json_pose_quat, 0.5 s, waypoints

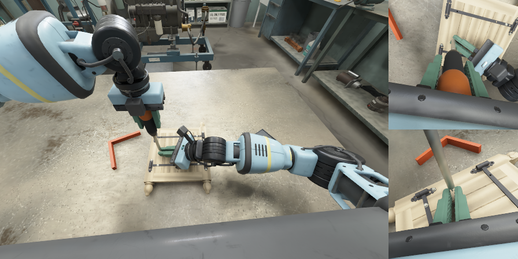R 467 89 805, 31 84 -45, 94 -34 0, 7. L 471 99 964, 0 0 -100, -6 -100 0, 37. Base. Head -5 52. Camera 201 -7 1269, 61 -5 -79, -9 -100 0
{"right": {"position": [0.467, 0.089, 0.805], "rotation": [0.300, -0.697, -0.489, -0.430], "gripper": 0.007}, "left": {"position": [0.471, 0.099, 0.964], "rotation": [0.002, 1.000, -0.028, -0.001], "gripper": 0.037}, "base": [0.000, 0.000, 0.000], "head": [-0.087, 0.906]}

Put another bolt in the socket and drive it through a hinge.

{"right": {"position": [0.466, 0.085, 0.804], "rotation": [0.297, -0.701, -0.489, -0.425], "gripper": 0.009}, "left": {"position": [0.466, 0.103, 0.972], "gripper": 0.000}}
